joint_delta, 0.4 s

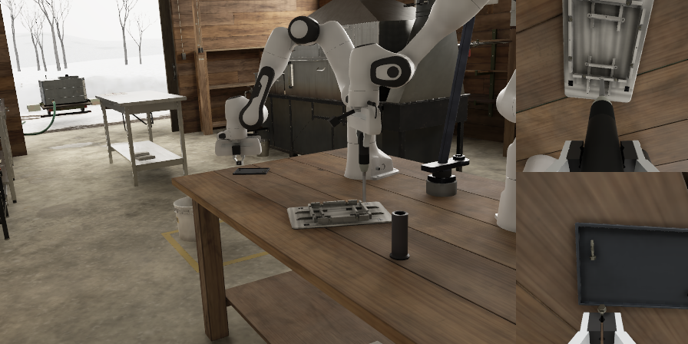R joints -53 27 8 131 -9 23 -92, 438 -725 51, 0 0 -100, -82 58 0, 2. L joints 26 -10 25 146 4 42 29, 346 15 232, 3 0 -100, -32 -95 -1, 31. Camera 1281 1202 523, -42 -87 -24, -89 45 -6

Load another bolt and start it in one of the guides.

R499494502500502507499498 L512535527475482492543469
